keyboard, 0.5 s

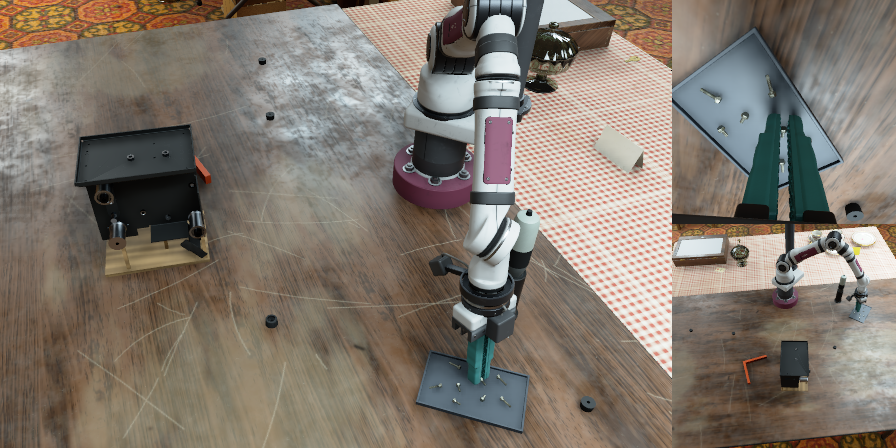R 214 779 565, 7 99 -11, 83 0 56, 6. Camera 795, 1 66 75, 100 -1 0

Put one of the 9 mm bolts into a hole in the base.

> r11 w1 x6
